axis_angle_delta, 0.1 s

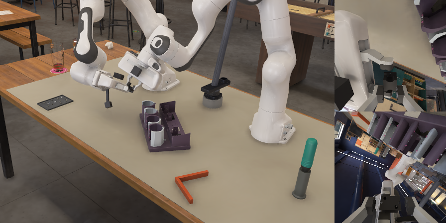R 457 -121 178, -36 93 -12, -78 -37 -50, 49. L 449 -107 199, 58 -14 -81, -22 92 -32, 20. Camera 1479 1068 888, -65 -61 -46, -70 72 4

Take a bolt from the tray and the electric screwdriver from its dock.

right position: 0.0 -0.1 0.0
left rotation: -0.69 -0.46 -0.56 0.1; gripper: 1.2
